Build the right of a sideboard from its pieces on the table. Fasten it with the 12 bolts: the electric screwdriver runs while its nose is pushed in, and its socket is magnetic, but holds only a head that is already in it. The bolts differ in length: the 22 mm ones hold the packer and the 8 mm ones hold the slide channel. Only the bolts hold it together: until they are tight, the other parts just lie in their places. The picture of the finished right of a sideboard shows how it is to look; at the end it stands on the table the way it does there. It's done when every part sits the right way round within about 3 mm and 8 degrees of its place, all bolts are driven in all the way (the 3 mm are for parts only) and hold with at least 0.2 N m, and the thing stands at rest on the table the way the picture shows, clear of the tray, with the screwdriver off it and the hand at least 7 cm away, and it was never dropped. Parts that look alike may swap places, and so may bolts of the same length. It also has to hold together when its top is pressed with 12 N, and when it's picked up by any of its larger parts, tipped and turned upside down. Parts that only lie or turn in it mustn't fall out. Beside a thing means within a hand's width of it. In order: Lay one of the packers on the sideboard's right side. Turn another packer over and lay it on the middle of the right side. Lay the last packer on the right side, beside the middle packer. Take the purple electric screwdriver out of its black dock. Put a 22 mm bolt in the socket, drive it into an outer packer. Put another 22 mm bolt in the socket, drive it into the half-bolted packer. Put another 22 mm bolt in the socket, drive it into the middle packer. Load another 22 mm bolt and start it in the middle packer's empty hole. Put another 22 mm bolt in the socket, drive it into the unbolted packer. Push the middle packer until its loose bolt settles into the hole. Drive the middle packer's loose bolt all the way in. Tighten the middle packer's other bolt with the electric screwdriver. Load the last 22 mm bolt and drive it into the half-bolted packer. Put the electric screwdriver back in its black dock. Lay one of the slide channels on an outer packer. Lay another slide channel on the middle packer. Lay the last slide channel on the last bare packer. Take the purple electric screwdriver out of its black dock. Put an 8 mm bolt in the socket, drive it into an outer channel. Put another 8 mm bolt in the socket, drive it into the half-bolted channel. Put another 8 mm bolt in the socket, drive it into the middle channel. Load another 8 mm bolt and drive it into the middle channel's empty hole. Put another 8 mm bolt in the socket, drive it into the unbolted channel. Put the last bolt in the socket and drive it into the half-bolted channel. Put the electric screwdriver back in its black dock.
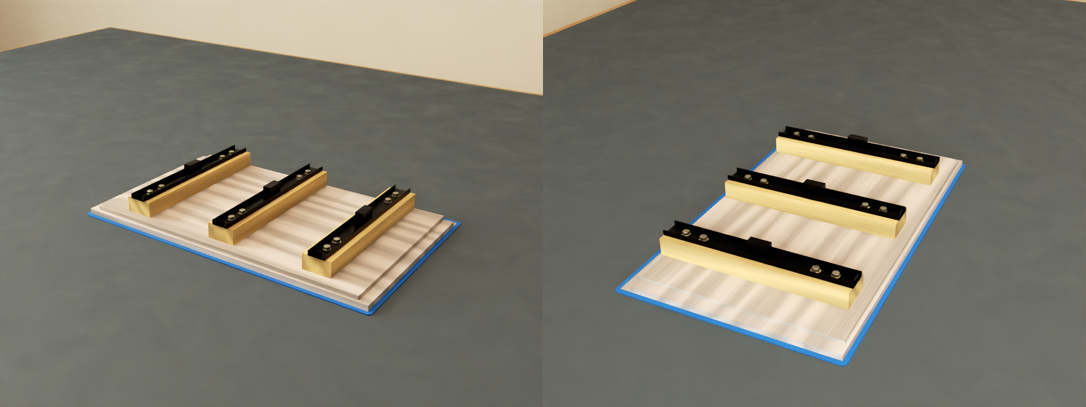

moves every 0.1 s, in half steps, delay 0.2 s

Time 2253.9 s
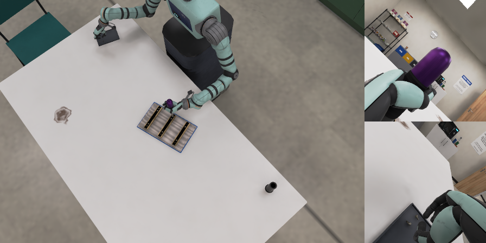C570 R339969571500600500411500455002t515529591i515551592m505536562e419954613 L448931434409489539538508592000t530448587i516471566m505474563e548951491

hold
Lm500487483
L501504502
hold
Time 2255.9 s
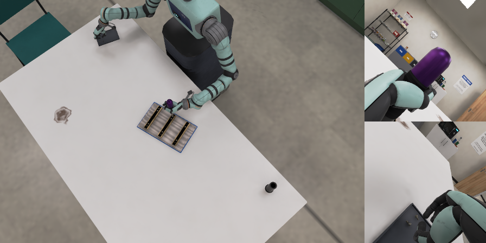C570 R339969571500600500411500455002t515529591i515551592m505536562e419954613 L448932434409489539538508592000t530448587i516471566m505474563e548951491

hold
hold
hold
hold
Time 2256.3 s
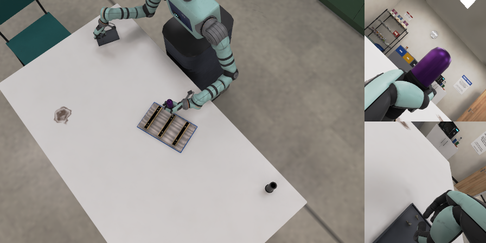C570 R339969571500600500411500455002t515529591i515551592m505536562e419954613 L448932434409489539538508592000t530448587i516471566m505474563e548951491

hold
hold
hold
hold
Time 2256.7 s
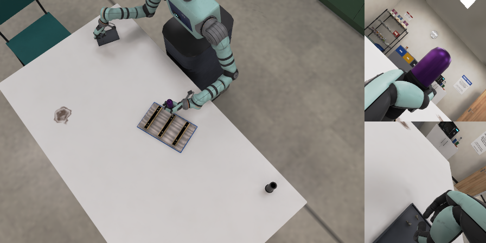C570 R339969571500600500411500455002t515529591i515551592m505536562e419954613 L448932434409489539538508592000t530448587i516471566m505474563e548951491

hold
hold
hold
hold
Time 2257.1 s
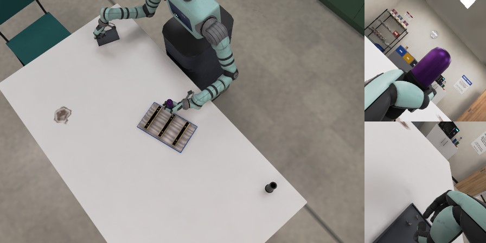C570 R339969571500600500411500455002t515529591i515551592m505536562e419954613 L448932434409489539538508592000t530448587i516471566m505474563e548951491

hold
hold
hold
hold
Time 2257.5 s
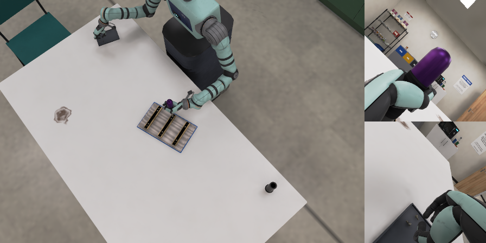C570 R339969571500600500411500455002t515529591i515551592m505536562e419954613 L448932434409489539538508592000t530448587i516471566m505474563e548951491

hold
hold
hold
hold
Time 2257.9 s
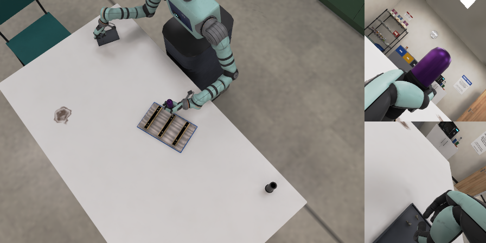C570 R339969571500600500411500455002t515529591i515551592m505536562e419954613 L448932434409489539538508592000t530448587i516471566m505474563e548951491

hold
hold
hold
hold
